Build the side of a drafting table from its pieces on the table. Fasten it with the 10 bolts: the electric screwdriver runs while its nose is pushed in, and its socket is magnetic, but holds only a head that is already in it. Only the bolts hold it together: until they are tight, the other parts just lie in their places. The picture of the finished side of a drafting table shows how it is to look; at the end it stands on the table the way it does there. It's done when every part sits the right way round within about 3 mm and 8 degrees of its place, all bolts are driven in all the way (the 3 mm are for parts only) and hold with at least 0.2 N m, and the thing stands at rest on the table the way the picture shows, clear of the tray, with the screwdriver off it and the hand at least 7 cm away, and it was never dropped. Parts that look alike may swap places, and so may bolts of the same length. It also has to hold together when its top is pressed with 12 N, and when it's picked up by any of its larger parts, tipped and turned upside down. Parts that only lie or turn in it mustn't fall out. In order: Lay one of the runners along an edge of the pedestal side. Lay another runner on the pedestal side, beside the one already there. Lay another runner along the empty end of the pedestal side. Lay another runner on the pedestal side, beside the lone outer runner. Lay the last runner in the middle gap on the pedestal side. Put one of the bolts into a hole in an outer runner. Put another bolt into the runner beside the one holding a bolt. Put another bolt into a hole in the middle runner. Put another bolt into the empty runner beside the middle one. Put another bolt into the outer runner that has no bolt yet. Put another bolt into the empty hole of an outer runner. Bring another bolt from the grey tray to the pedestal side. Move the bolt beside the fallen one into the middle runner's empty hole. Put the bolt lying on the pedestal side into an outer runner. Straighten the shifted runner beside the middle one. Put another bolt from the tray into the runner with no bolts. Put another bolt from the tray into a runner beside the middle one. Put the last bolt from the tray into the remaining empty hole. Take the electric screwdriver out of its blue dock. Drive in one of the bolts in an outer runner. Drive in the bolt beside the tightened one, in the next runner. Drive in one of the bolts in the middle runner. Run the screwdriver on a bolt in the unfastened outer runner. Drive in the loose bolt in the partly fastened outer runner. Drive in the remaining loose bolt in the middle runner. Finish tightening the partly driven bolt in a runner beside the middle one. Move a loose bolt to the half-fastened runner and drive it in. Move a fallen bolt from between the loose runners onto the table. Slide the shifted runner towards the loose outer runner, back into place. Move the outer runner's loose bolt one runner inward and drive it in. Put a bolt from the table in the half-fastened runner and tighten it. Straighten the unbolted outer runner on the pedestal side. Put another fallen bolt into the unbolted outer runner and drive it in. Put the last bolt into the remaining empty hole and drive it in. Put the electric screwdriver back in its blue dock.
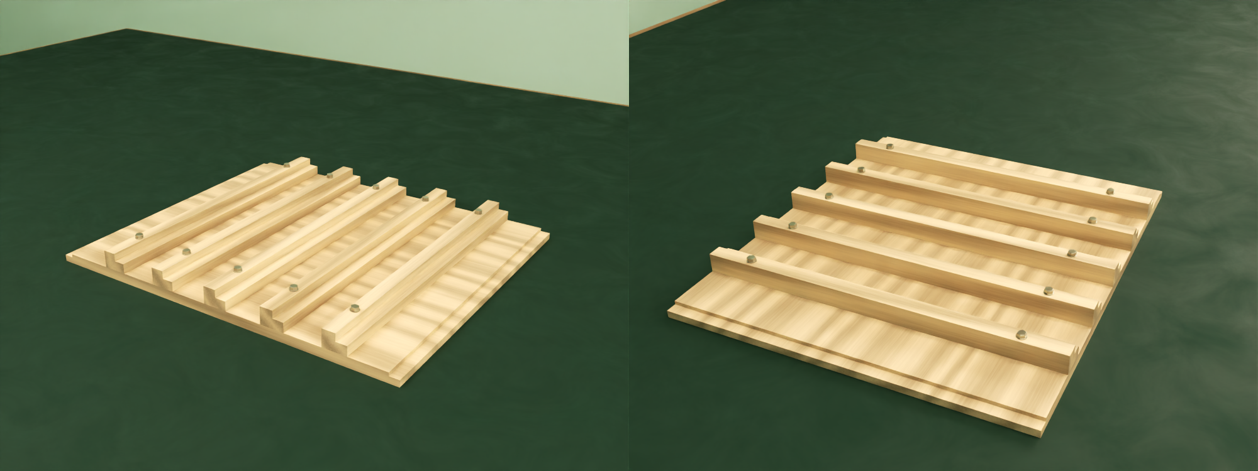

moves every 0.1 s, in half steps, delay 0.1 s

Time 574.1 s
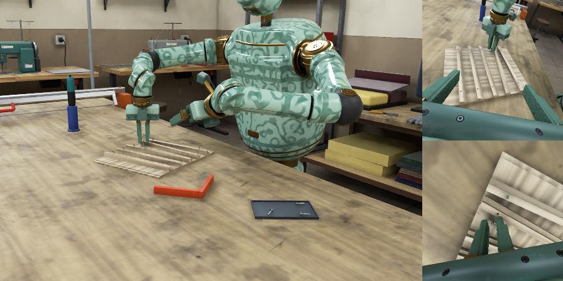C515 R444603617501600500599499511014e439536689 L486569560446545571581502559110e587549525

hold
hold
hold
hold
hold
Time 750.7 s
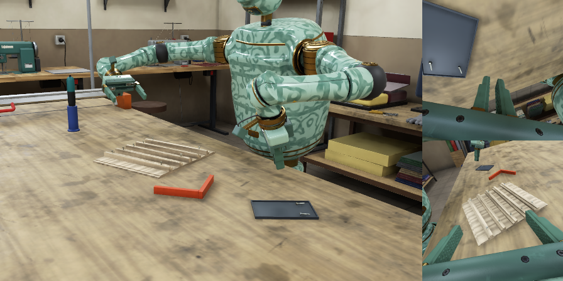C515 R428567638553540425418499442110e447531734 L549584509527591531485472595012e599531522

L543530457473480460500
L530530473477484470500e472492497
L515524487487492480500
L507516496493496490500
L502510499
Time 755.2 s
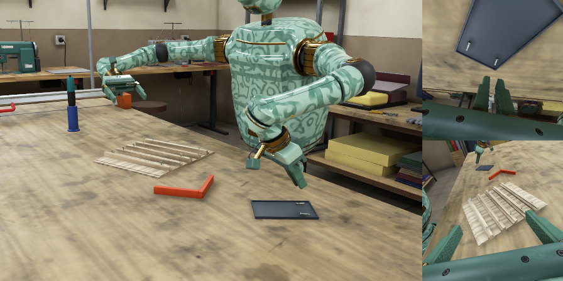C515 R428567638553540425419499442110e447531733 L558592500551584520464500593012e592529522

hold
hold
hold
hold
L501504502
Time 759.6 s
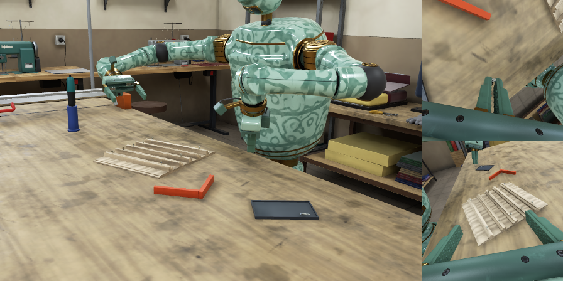C515 R428567638553540425419499442110e447531733 L529581537502592539518461590006e599532522

L432496592509518535500
L432498592509518535500e473524499
L430502593508518538500
L429504591507518539500
L429508588506518542500
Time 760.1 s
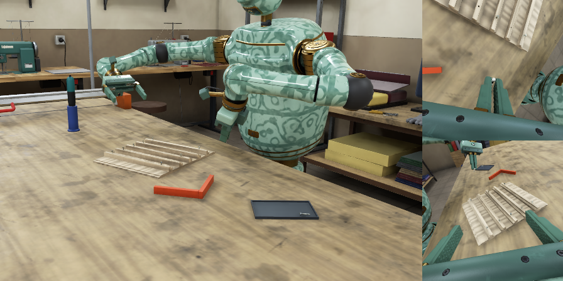C515 R428568638553540425419499442110e447531734 L511581560482586547545465582006e592539522

L431514587505520547500
L437522581503520551500
L443528572502520554500
L454534557500518550500
L466538540500514543500
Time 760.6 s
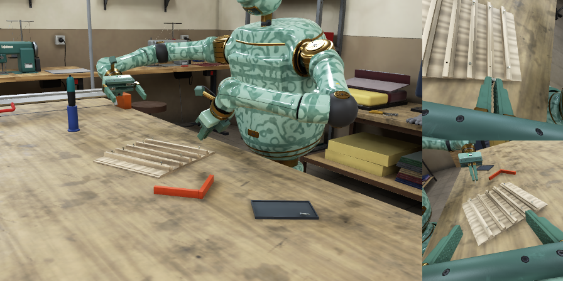C515 R428567638553540425419499442110e447531734 L494587580457572555570488570006e584551526

L481538522500510529500
L492534510500506517500
L498526504
L499516503
hold
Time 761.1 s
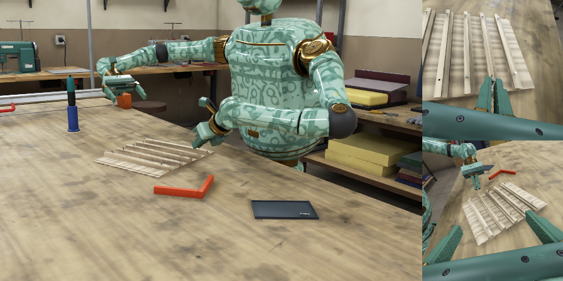C515 R428567638553540425419499442110e447531734 L490595584448563558575502566006e586559529

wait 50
L500500500
L499500503
L494502506
L491504511
L486504514
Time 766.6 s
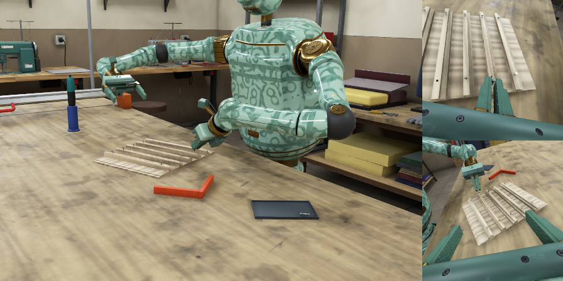C515 R428567638553540425419499442110e447531734 L490596585448563558575502566006e585560530

L487504516
L488504515
L492504510
L496502505
L499504503
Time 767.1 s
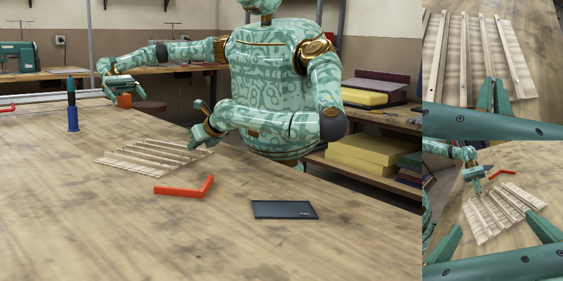C515 R428567638553540425419499442110e447531734 L486597588448563558575502566006e581562531

hold
L500504500
hold
L500504500
hold
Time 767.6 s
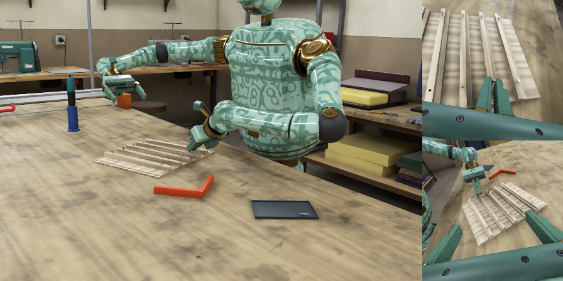C515 R428567638553540425419499442110e447531734 L486599589448563558575502566006e581563531

L503502501
hold
hold
L500500500
hold
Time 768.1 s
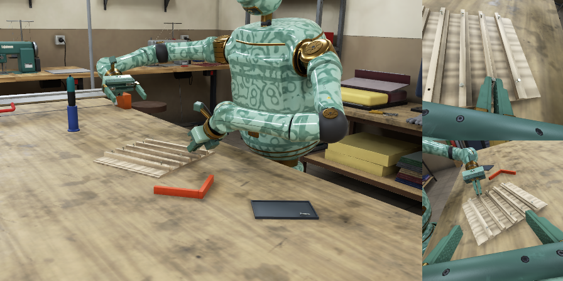C515 R428567638553540425419499442110e447531734 L486599589448563558575502566006e581563531

hold
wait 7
L500500500
L500502500
L501502502
hold
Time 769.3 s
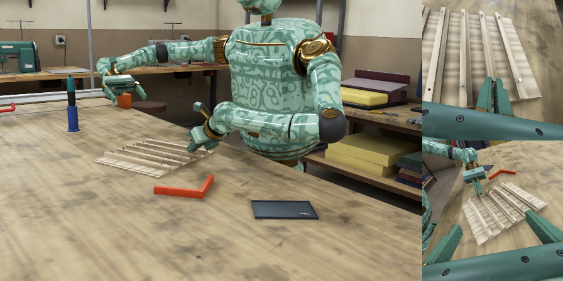C515 R428567638553540425419499442110e447531734 L486599588448563558575502566006e581563531

L503500501501500502514
L502500499501500502505
hold
hold
hold
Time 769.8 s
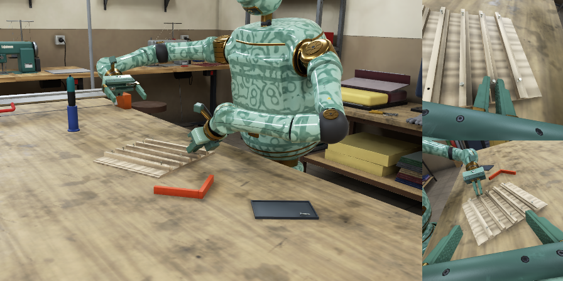C515 R428567638553540425419499442110e447531734 L486600588448563558575502566011e581563532

hold
L503496498
L507490493
L516484484499500498500
L524478474499498496500
L533478459498496489500
L543482442498494482500
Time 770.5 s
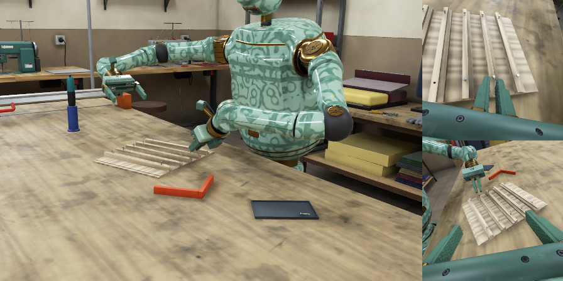C515 R428567638553540425419499442110e447531734 L489597585448564557575501566011e585561530

L552486427495492475500
L558486415494490470500
L561488408494488466500
L563490407494488466500
L565490406493488468500
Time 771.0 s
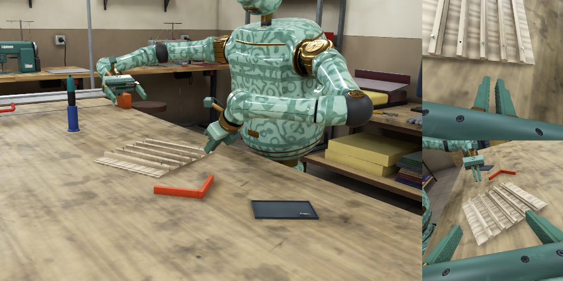C515 R428567638553540425419499442110e447531734 L503593565460576550568488572011e595549525

L566488408493488468500
L564486409492488470500
L562486410490488471500
L562486410490488471500
L562486410490486471500
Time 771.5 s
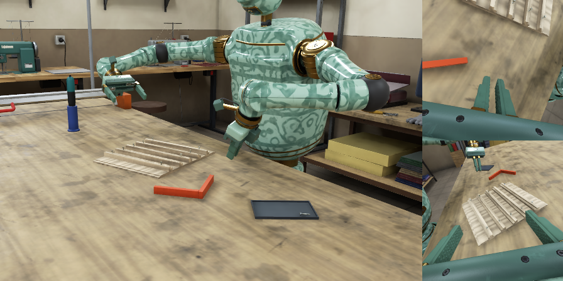C515 R428567638553540425419499442110e447531734 L520589541477588541554477581011e603539524

L563488407490486471500
L563488407487486470500
L565488406486484468500
L566488405483482468500
L566492405482482466500
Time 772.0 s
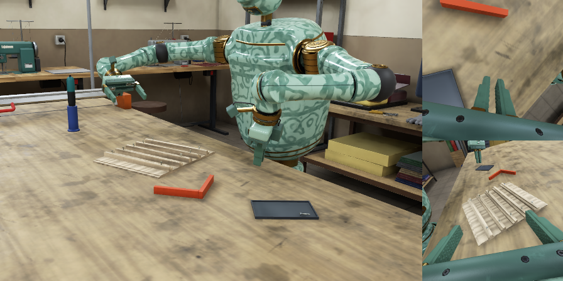C515 R428567638553540425418499442110e447531734 L536585517496595530536473589011e605533524

L566496405478480464500
L563504407475478459500
L561516411470474455500
L551526425468474459500
L540534444468478464500
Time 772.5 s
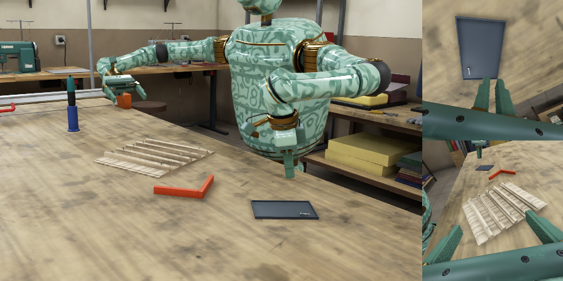C515 R428567638553540425418499442110e447531734 L552585493524596514509484598011e600529522

L527534465475484471500
L512528482486492483500
L504516492493496493500
L502506499
hold
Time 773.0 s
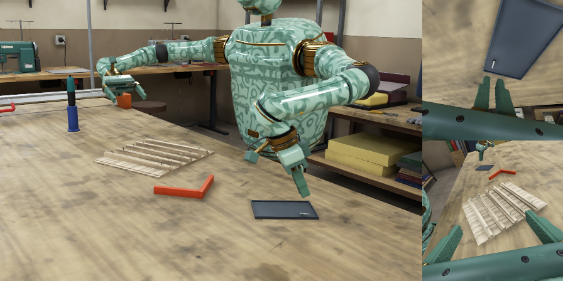C515 R428568638553540425419499442110e447531734 L558592485542591502495500600011e594531522

hold
hold
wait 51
L500504500
L500510500
L500522500500500500503
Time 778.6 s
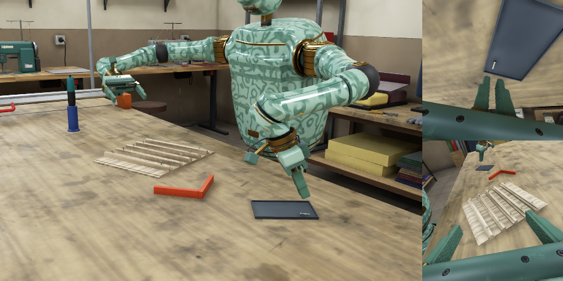C515 R428567638553540425419499442110e447531734 L558593485542591502495501600011e594532522

L501534502
L500538500500500500496
L500534500
L500528500
L501518502
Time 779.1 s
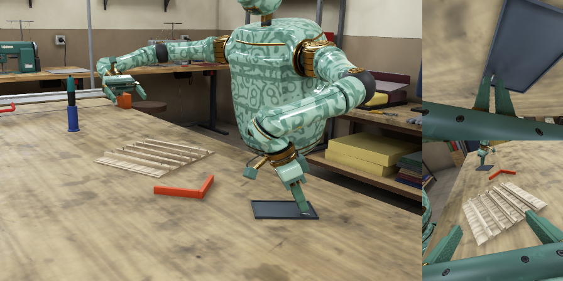C515 R428567638553540425419499442110e447531734 L558602485542591502495500600010e593536522

L501512502
L500506500
L500504500
hold
R502500499
L500502500500500500490
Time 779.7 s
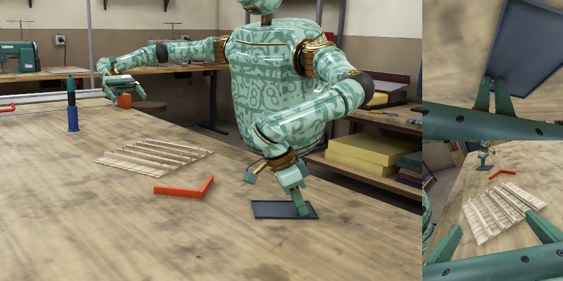C515 R428567638553540425419499442110e447531734 L558604485542591502495501600010e592537522

hold
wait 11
L503496501
L501486502
L499468503501500502500
L496454505503502505500
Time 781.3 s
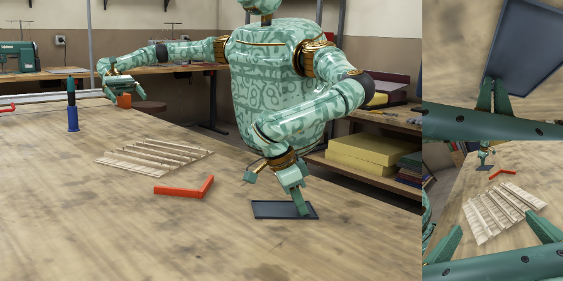C515 R428568638553540425419499442110e447531734 L558603485542591502495501600006e593537522

L487446513511506512500
L473442525519512521500
L457444541526518531500
L443452555529520536500
L432462567529520536500
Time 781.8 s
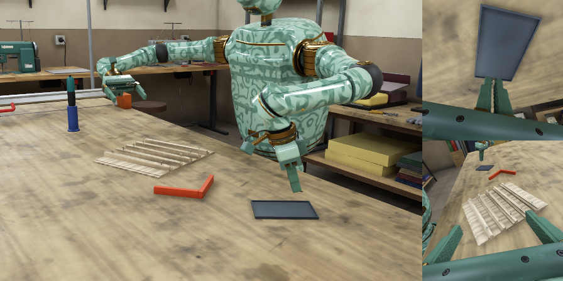C515 R428567638553540425419499442110e447531734 L552590490529595510504489599006e597531522

L425470575526520535500
L420476578522518533500
L418482579520516533500
L417488580518516531500
L418490579517514529500
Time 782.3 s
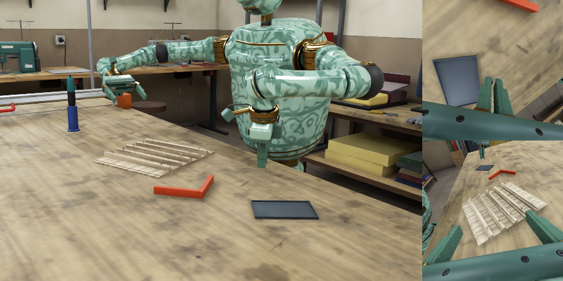C515 R428568638553540425419499442110e447531734 L533582509502596528527473592006e597532522

L420492578516512530500
L420494578514512532500
L419498581514512532500
L419500581514512532500
L418502582512514533500
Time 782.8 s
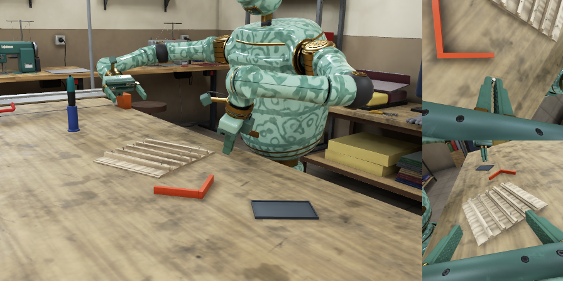C515 R428567638553540425419499442110e447531734 L512581529482589541546471584006e591539522

L418502582512514535500
L420508582511512538500
L423514578512512543500
L426522573512514547500
L434528566512514550500
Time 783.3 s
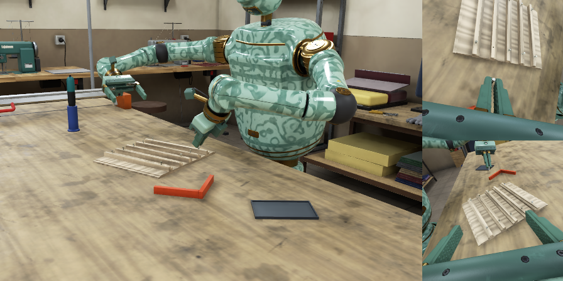C515 R428568638553540425419499442110e447531734 L491583549462575553564481574006e582550525

L448536552510510547500
L463540535508506540500
L478538522506504527500
L491534511503502515500
L498524504502502506500
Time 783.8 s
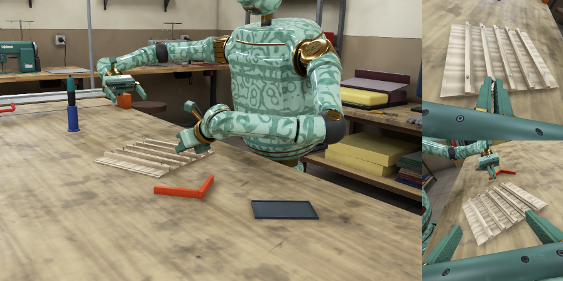C515 R428568638553540425419499442110e447531734 L479592561443553563575501567006e580565532

L500514500501500502500
hold
hold
L501500502
hold
hold
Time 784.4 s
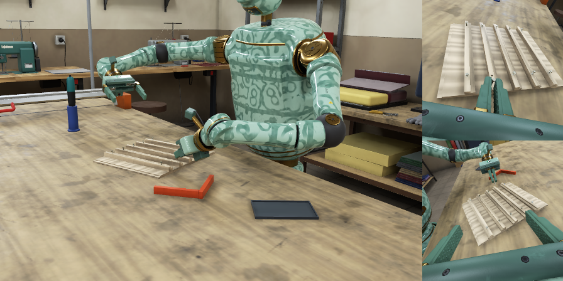C515 R428568638553540425419499442110e447531734 L478596562442551564575502566006e581567534

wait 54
L499498503
L496500505
L491502511
L487504516
L486504519
L487504521
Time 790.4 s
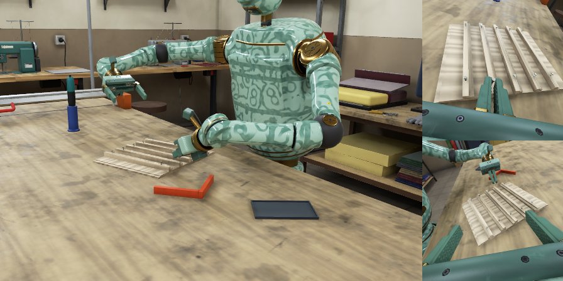C515 R428568638553540425419499442110e447531734 L476596564442551564575502566006e579568534

L488504518
L492504513
L494504506
hold
L500504500
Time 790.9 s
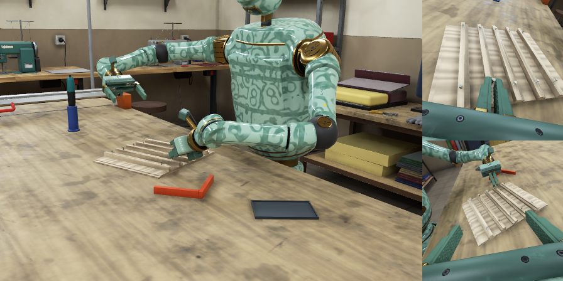C515 R428568638553540425419499442110e447531734 L473598568442551564575502566006e576569536

hold
L501504502
L501504502
hold
L502502499
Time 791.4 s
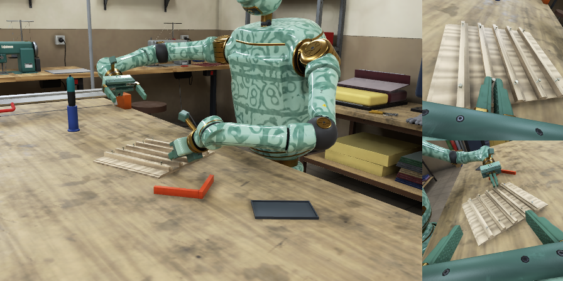C515 R428568638553540425419499442110e447531734 L473599568442551564575502566006e576570536

hold
hold
hold
hold
hold
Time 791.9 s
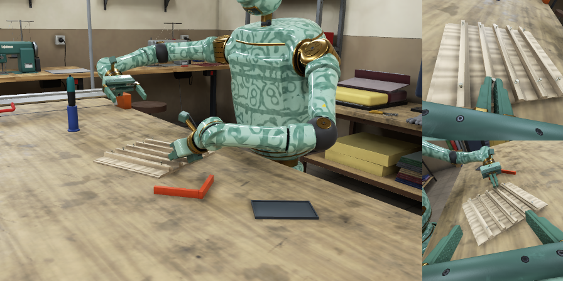C515 R428568638553540425419499442110e447531734 L473599568442551564575502566006e576570536

hold
hold
hold
L501500502
L501502502
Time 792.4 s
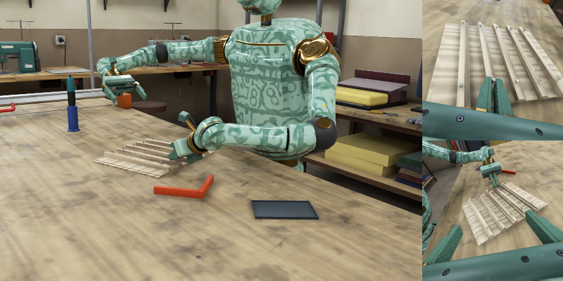C515 R428568638553540425419499442110e447531734 L473599567442551564575502566006e576570536

L501502502500500500515
hold
L503500501500500500497
hold
hold
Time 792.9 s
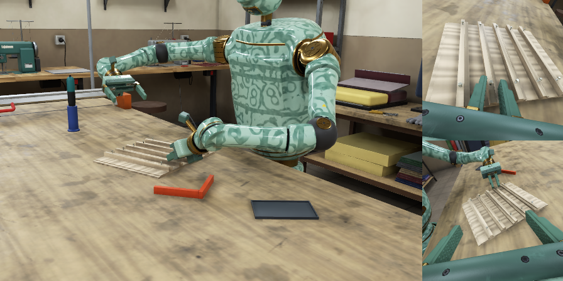C515 R428568638553540425419499442110e447531734 L473600568442551564575502566020e576570536

L500498500
hold
hold
L502498499
L506494494
L511488488
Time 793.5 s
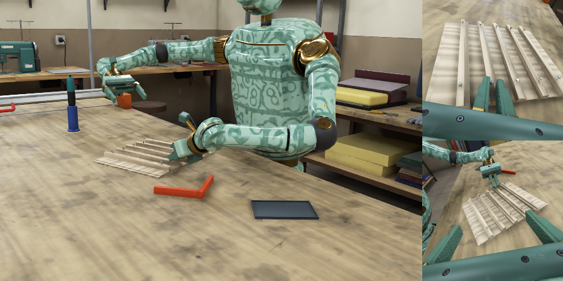C515 R428568638553540425419499442110e447531734 L474600567442551564575502566012e576570536

L517476482
L520464479
L517448482
L511438491
L502442496
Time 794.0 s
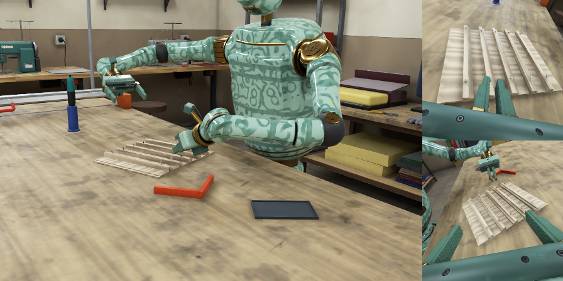C515 R428568638553540425419499442110e447531734 L477591563442551563575502567012e580566533

L500458500
L500476500
hold
hold
hold
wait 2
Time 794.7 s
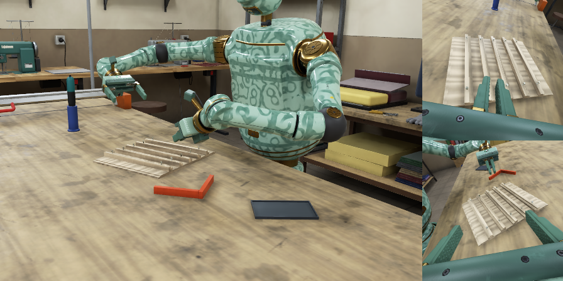C515 R428568638553540425419499442110e447531734 L477583563442551564575502566012e580562531

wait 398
L503498501
L503490501
L502482499
L500472500
L500464500
L501462502
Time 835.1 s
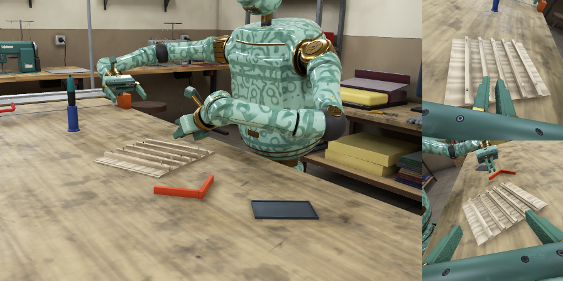C515 R428568638553540425419499442110e447531734 L478580562442551564575502566012e580561530

L503466501
L503474501
L501482502
L500490500
hold
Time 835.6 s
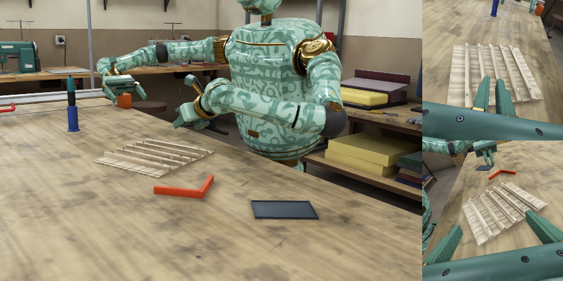C515 R428568638553540425419499442110e447531734 L478573562442551564575502566012e579558529

hold
hold
hold
R500506500e499518498 L501506502
R498522501e498544501 L500520500e500514493
R497540499501500497500e497564502 L499538498e498532487
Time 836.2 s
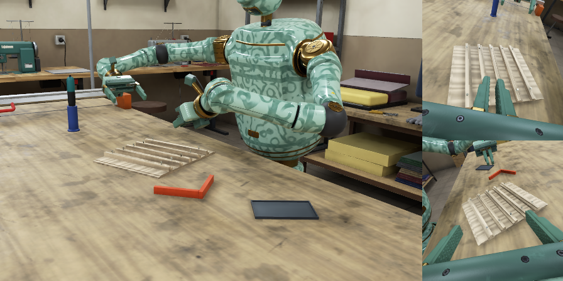C515 R428569638553540425419499442110e447532734 L478573563442551564575502566012e579558529

R499552498e495576503 L499552498502500499500e497548485
R500558500e494584506 L500558500e496560483
R501558502e496584508 L501558502e497566481
R501558502e493582507 L501560502e497568478
R500552500e491572508 L501554502e498562475
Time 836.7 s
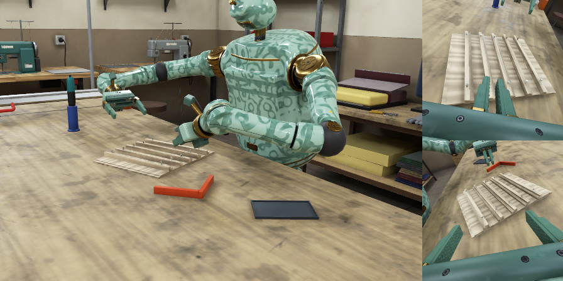C515 R428584638553539425419500442110e447552734 L477588562442551564575501566012e579571526

R503542501e492560510 L503540501e497554473
R504524502e492546510 L503522501498500501500e498538475
R504508502
R501496502498500501500e498512504 L501498502
hold
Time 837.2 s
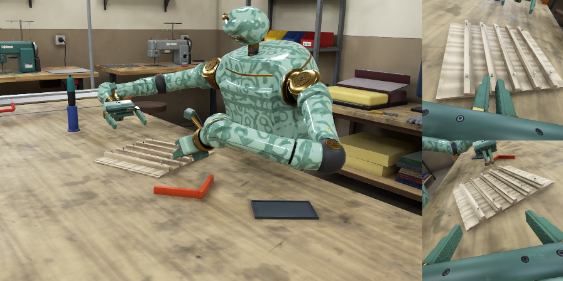C515 R428591638553539425418500442110e446566736 L477596562442551563575502567012e579582523

hold
hold
hold
hold
hold
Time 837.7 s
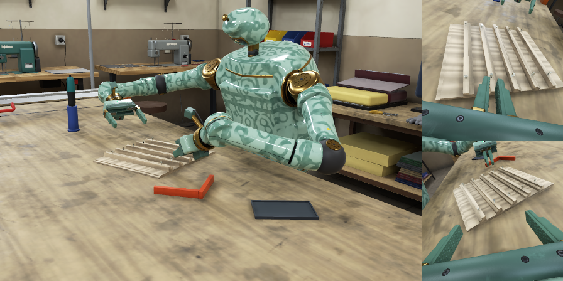C515 R428591638553539425418500442110e446566736 L478596562442551563575502566012e579582522

hold
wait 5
R498494504503500501500
R493486507506502501500
R481472515508506502500
R472460523513510501500
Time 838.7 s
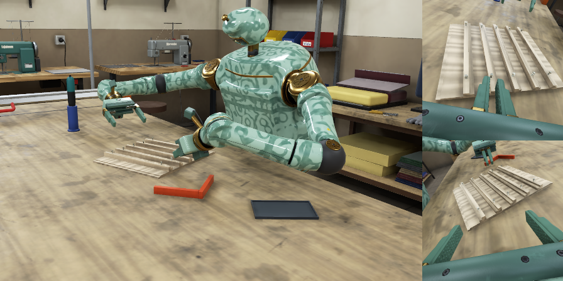C515 R427589639552541425418501443110e446566736 L478596562442551564575502566012e578582522

R462446533517516500500
R454436538521520503490
R447432543524522503500
R445434544523522502472
R444438545521524503500
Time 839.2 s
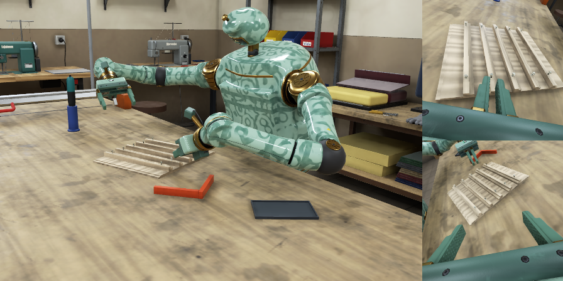C515 R415574649539555427410509458086e446558738 L478596562442551564575502566012e578582522

R442442543521524503480
R442444546521526503500
R439448548519528504493
R434450552521532505500
R430454554521534505500
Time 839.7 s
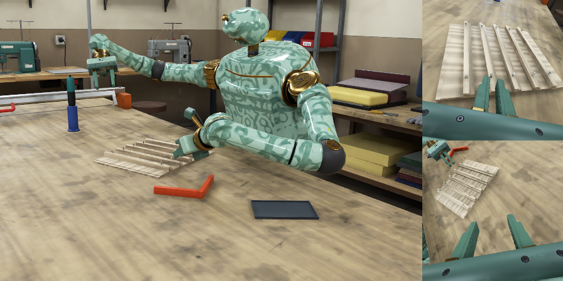C515 R399560662521569431402512483050e444552736 L478596562442551564575502566012e578582522

R426460559519538507500
R421466562517540508500
R421474565516542509500
R421482562514542510500
R430490554512538511500
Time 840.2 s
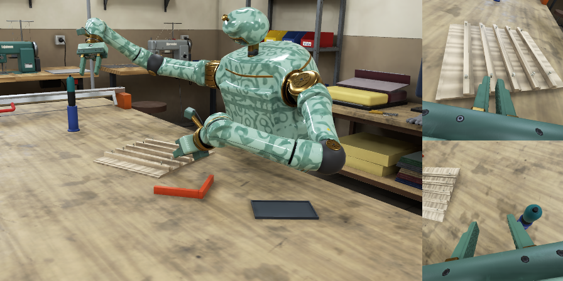C515 R378551679494580440402507520050e441545732 L478596562442551563575502566012e578582522

R441494545508530509500
R459498532507522507500
R473500521504514507500
R485500510502508503500
R495500503
